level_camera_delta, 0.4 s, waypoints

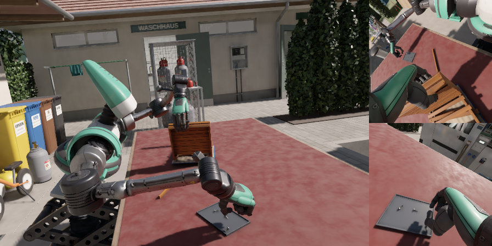R 105 438 669, -12 95 29, 92 0 38, 0, tips 18 36 107, 18 58 108, 6 43 74, -10 40 66, -22 39 59. L -52 282 1143, 2 98 20, 12 -20 97, 26, tips 15 -23 124, 21 -67 125, 4 -62 125, -13 -68 121, -27 -74 109. Base. Camera 481, -2 22 97, 100 9 0

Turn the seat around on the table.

R500500500500501501499t500500500i500500500m500501500r500500499l500500500 L508500491498490500485t503457480i499521493m501507498r500505499l501505500 B500500500
